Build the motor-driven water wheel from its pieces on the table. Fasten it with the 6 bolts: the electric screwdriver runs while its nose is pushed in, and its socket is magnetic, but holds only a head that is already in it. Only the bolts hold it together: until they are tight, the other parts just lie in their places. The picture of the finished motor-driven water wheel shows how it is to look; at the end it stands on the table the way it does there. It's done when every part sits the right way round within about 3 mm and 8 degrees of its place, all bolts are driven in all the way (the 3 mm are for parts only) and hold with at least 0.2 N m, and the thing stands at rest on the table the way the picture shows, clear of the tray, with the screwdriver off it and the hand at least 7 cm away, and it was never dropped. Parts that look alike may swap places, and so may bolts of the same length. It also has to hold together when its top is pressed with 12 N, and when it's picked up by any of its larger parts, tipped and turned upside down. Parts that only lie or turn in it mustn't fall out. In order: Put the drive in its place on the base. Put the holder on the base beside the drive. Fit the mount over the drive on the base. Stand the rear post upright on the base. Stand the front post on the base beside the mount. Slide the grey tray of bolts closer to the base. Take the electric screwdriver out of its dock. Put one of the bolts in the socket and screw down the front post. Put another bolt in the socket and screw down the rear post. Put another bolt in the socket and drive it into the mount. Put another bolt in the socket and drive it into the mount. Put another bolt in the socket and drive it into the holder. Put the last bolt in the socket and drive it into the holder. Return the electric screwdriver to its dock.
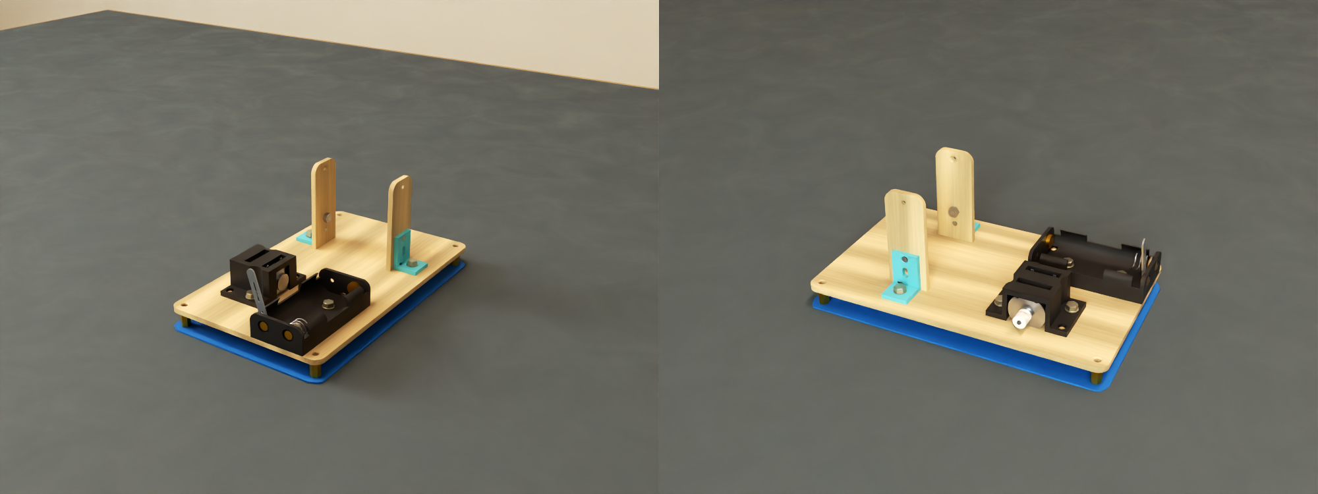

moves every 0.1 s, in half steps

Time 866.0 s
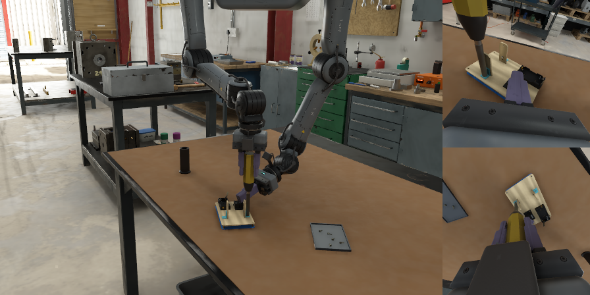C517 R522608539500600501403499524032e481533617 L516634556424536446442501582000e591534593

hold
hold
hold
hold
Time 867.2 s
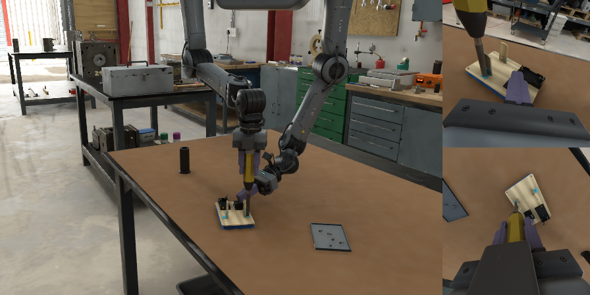C517 R522607540500600501403500524032e481533617 L516634556424536446442501582000e591534593

R500476500
R502460499
R504448500 L503502501
R507438502 L503500501
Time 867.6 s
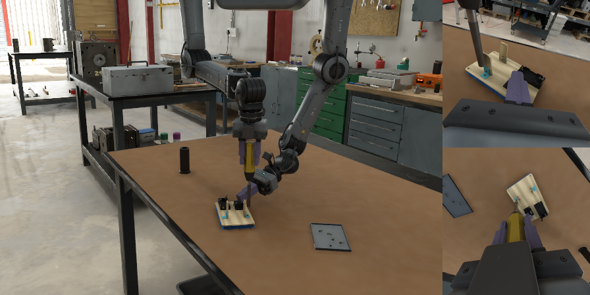C517 R523597540500600500403500524032e480534618 L516634556424536446442500582000e592534593

R497438503 L506490504
R479444508 L511478506
R456456513 L521470505502500495500e571492494
R434468519 L530468501505500492514
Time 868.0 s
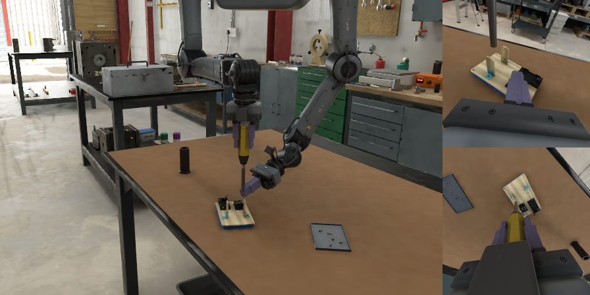C517 R516586542501600500403501524032e477534621 L519629557425539447442501582000e602533593

R416482521 L546482487513500484510
R406492523 L559500471522500474500
R408498518498500501500 L573514455528498466500
R418502514 L580522446533498462500
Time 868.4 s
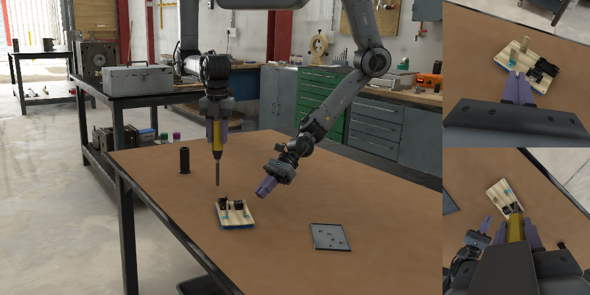C517 R496585546501600500403501524032e472534633 L533630550437563455441499581010e622527585

R440504512 L586524444536498459500
R464502507 L588522445535498457500
R482500503 L591518446534496455500
L591516448534496455500
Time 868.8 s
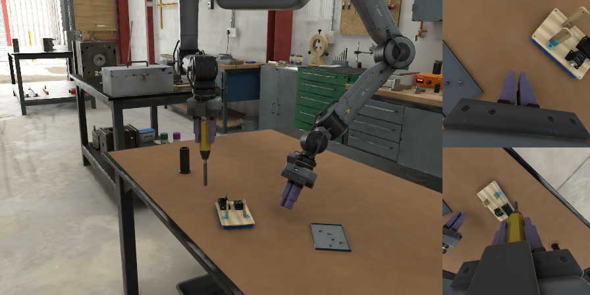C517 R489585548501600500403501524032e471533637 L553634538463589474439497579010e633521571

L591512446534496455500e503488447
L592508443536496454500
L584510451533496457500
L570512458527496464500
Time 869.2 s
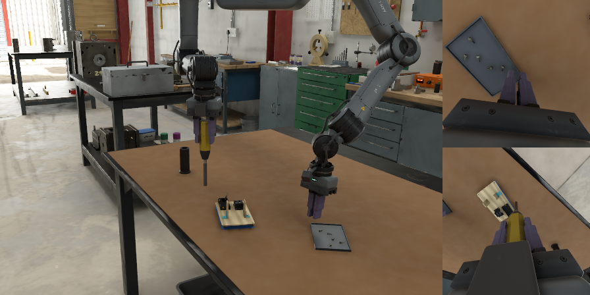C517 R489585548500600500403500524032e471534637 L570636527492599494436499577010e631519560

L546518476520496475500
L525524488511498485500
L509524496505500492500
L502518499503500497500
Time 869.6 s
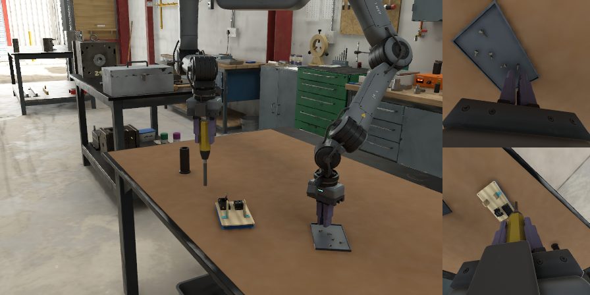C517 R489585548500600500403500524032e471534637 L578641524505600504435500576010e624521555

hold
L500504500
hold
R500498500501500502500
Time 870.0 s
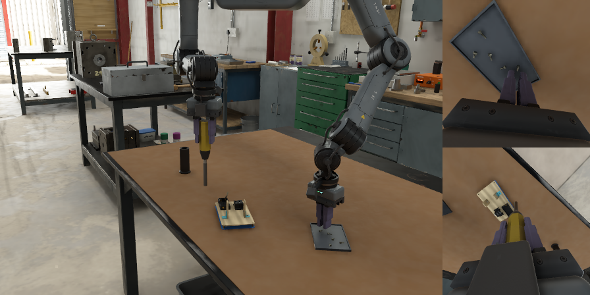C517 R489585548500600500403500524032e471534637 L578642523505600505435500576010e622522554

hold
hold
hold
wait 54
L498504501
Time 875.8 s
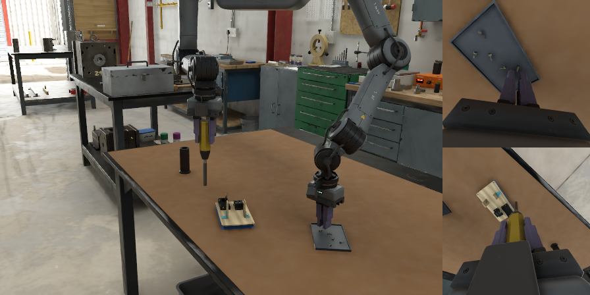C517 R489585548500600500403500524032e471534637 L577642523505600505435500576010e622522554

L498510501500502500500
L498514501
L500512500
L499508498
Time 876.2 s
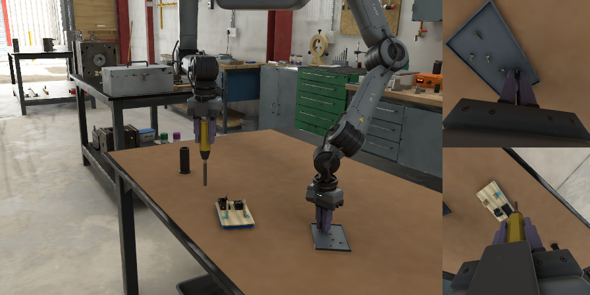C517 R489585548500600500403500524032e471534637 L577644524505600505436500577010e621523554

L499504498
L499502498
L502502499500500500490
hold
hold
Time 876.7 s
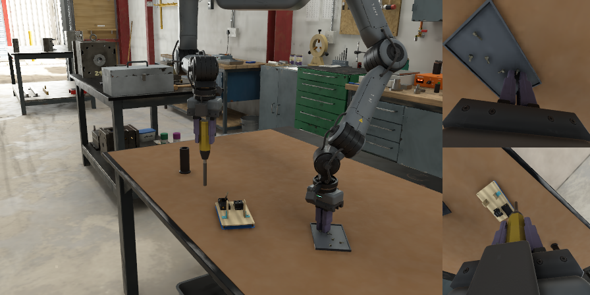C517 R489585548500600500403500524032e471534637 L577645524505600505436500577010e620523554

hold
L500500500
hold
hold
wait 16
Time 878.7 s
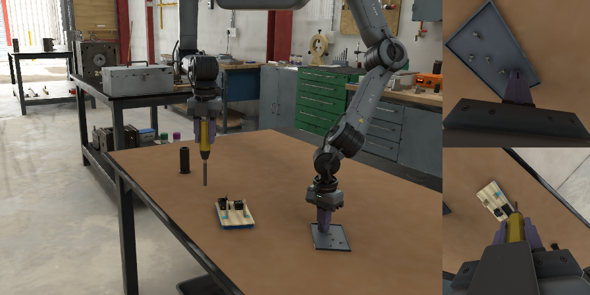C517 R489585548500600500403500524032e471534637 L577645523505600505436500577002e620523554

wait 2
R503498501 L500496500
R509498501 L498490501
R520498501499500498500 L497480503499502503500
R530498499 L491470505497502508500
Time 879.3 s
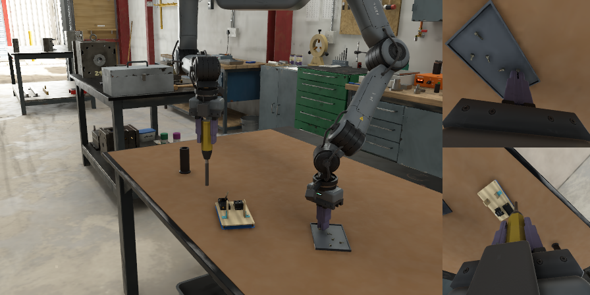C517 R491585548500600500403500524032e471534636 L577643524504600504436500577002e622522554

R541498501501500497500 L478474515489502517500e544488526
R546496502 L458486525482504531500
R549496505 L438496539474508544500
R548496503 L425500544468508555500
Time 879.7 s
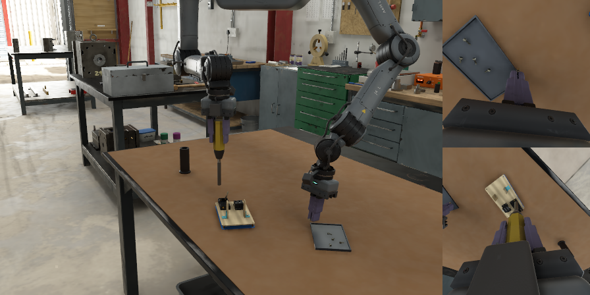C517 R500585549501600500403501524032e471534634 L570639528488599494438497579002e632519561

R548496503501500497500 L420496548463508559500
R548498503 L422490549461508560500e499514569
R549498505 L423486551458508559500
R547496506 L423482551458508557500
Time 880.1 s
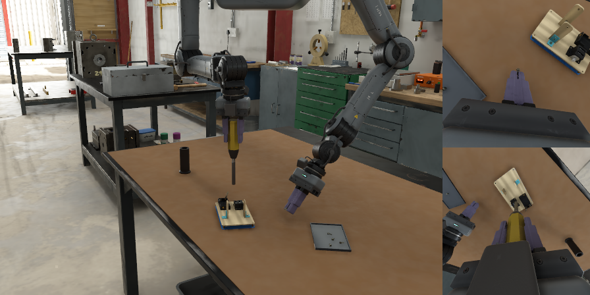C517 R512585550502600501403502524032e473534631 L551637540442576469447494584002e632522575

R545494506 L425474550458506557500
R547496506 L431470548461504554500
R547498506498500501500 L443468541467502543500
R546498504499500503500 L459470528477502530500
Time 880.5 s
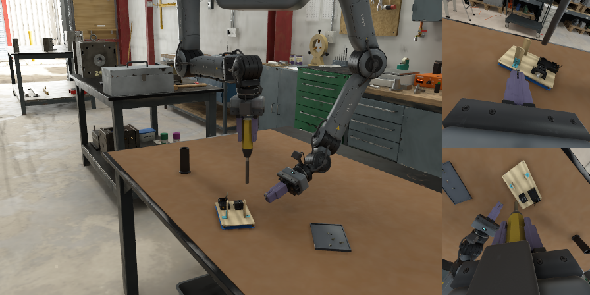C517 R523585551501600500403501524032e474534627 L536630550419537455451499587002e617529587

R544500503 L479476517485502516500
R544500503 L492484507494500507500
R534500504500500500500 L496492501
R520498503
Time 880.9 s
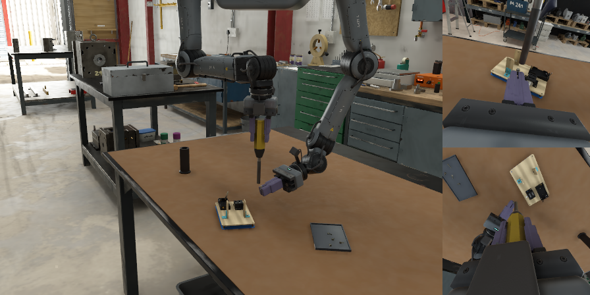C517 R532585552500600500403500524032e476534623 L533626552416528453452501587002e613530589

R509496501
L500498500
R502498499
hold
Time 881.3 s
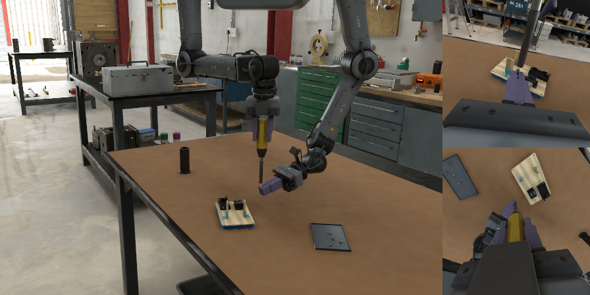C517 R533585552500600500403500524032e476534622 L533626552416528453452501588002e614530589

hold
hold
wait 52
R500504500
R502508499
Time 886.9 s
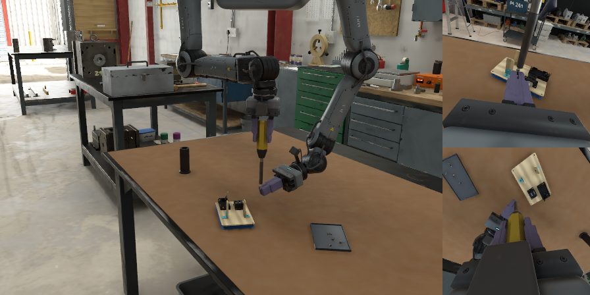C517 R533586552500600500403500524032e476534622 L533626552416528453452501588002e614530589

R502508499
R499506498
R499504498500506500500
R499504498500514500500 L500500500
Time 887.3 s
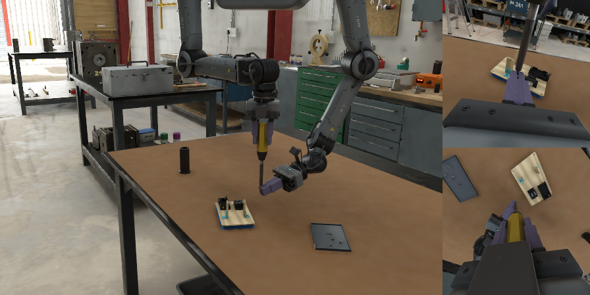C517 R533587552500600500404500527032e477534622 L533626552416528453452501588002e614530589

R500502500500526500500
R500500500500536500500
R500500500500542500500
R503500501500542500500
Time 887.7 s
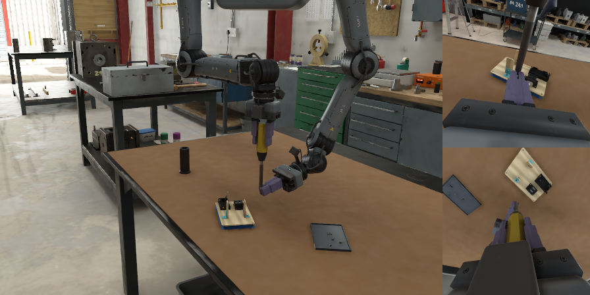C517 R533588552500600500415500553032e476534622 L533626552416528453452501588002e614530589

R503498501500542500500
R501498502500542500500
R498498501502542499500
R497498499502542499500
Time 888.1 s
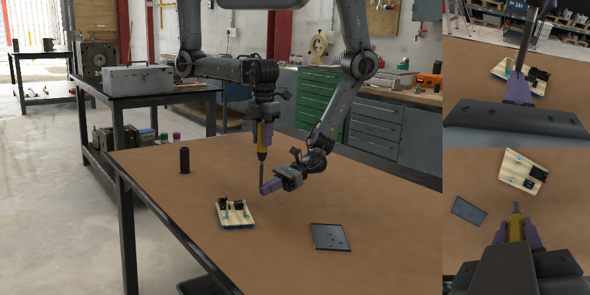C517 R533588552500600500437500577032e476534620 L533626552416528453452501588002e614530589

R497498499500544500500
R499498498500542500500
R502498499500542500500
R502498499500542500500
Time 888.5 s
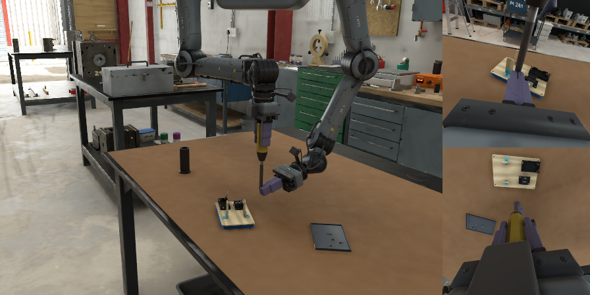C517 R533588552500600500466500594032e476534619 L533626552416528453452501588001e614530589

R502498499500542500500
R503498501500542500500
R503496501500542500500
R501496502500542500500
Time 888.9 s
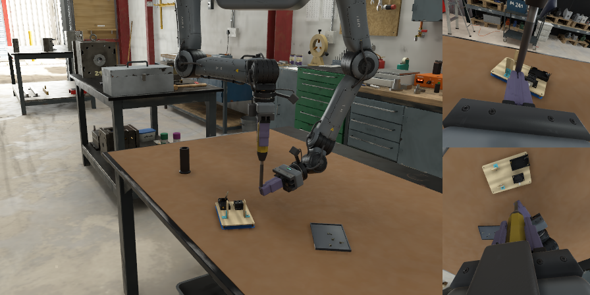C517 R533587552500600500498500600032e476533617 L533626552416528453452501588001e614530589

R500498500500542500500
R500498500499542498500
R500498500500544500500
R499498498500538500500
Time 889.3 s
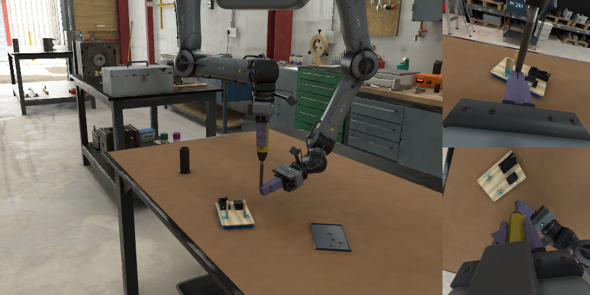C517 R533588552500600500530500595032e476533615 L533626552416528453452501588001e614530589

hold
R499498498500502500500
hold
hold
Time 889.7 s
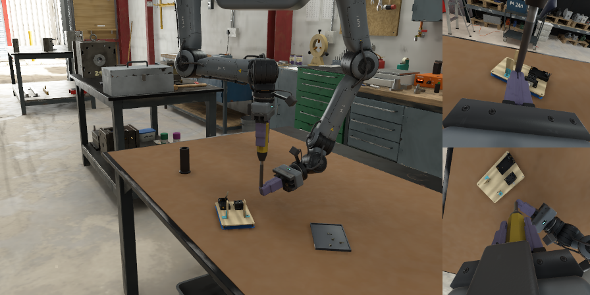C517 R533588552500600500534500594032e476533615 L533626552416528453452501588001e614530589

R500498500
hold
hold
hold
hold
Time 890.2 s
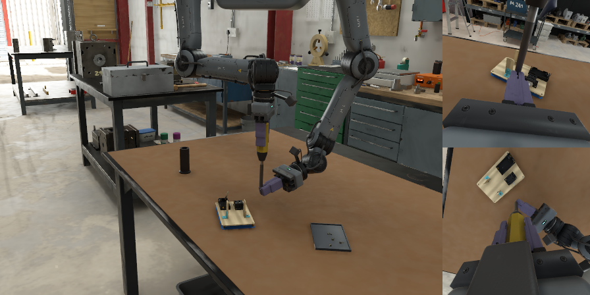C517 R533588552500600500534500594032e476533615 L533626552416528453452501588002e614530589

hold
hold
hold
hold
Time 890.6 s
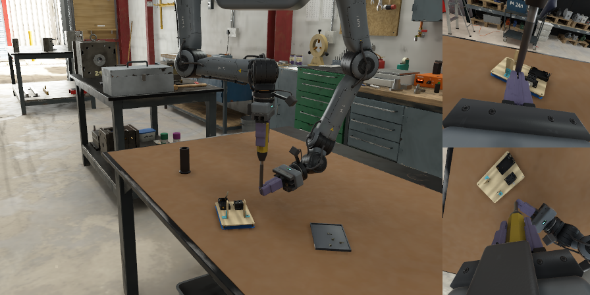C517 R533588552500600500534500594032e476533615 L533626552416528453452501588002e614530589

R500496500
hold
hold
R502496499
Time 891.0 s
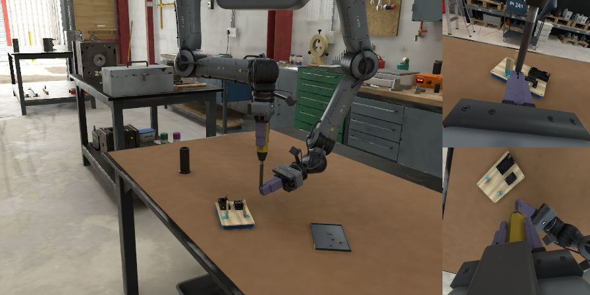C517 R533587552500600500534500594032e476533615 L533626552416528453452501588002e614530589

hold
hold
hold
R500496500
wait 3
R499498498 L500502500500500500500
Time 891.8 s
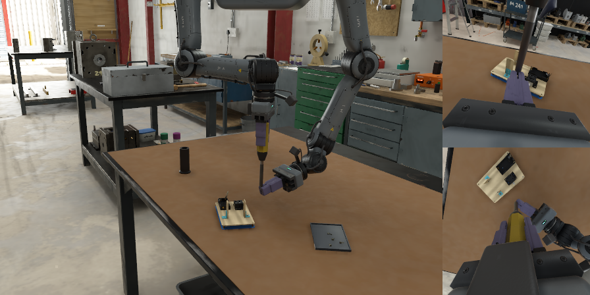C517 R533587552500600500534500594032e476533615 L533626552416527453452501588002e614530589

R499500498
R500500500
R500500500
hold
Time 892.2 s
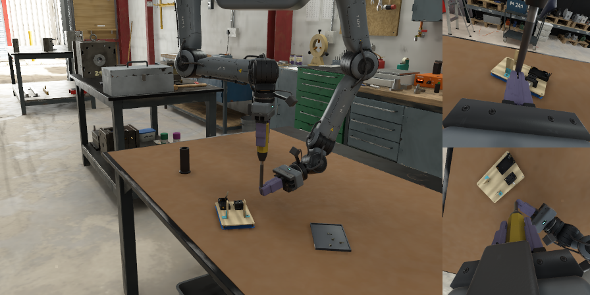C517 R533588552500600500534500594032e476533615 L533626552416528453452501588002e613530589

hold
hold
hold
hold
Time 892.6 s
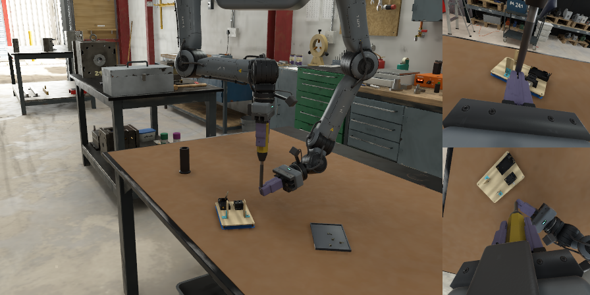C517 R533588552500600500534500594032e476533615 L533626552416528453452501588002e613530589

hold
hold
hold
hold
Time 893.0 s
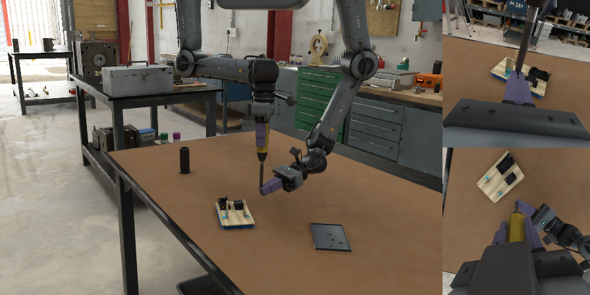C517 R533588552500600500534500594032e476533615 L533626552416528453452501588002e613530589

hold
hold
hold
hold
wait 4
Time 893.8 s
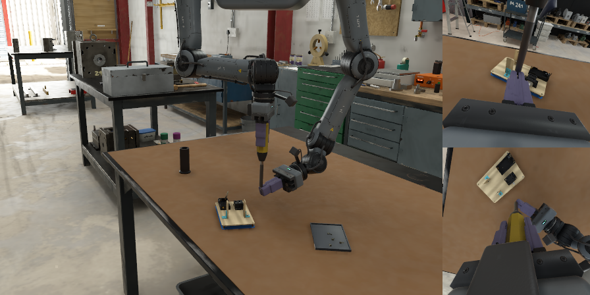C517 R533588552500600500534500594032e476533615 L533626552416528453452501588002e613530589

hold
hold
hold
hold
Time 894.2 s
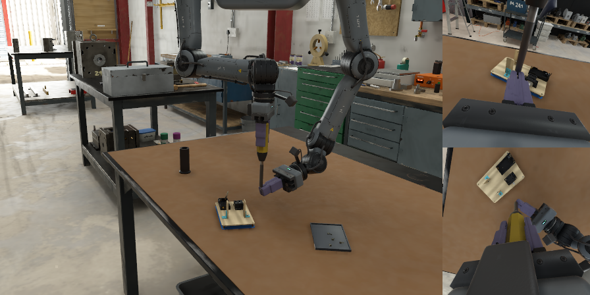C517 R533588552500600500534500594032e476533615 L533626552416528453452501588002e613530589

hold
hold
hold
hold
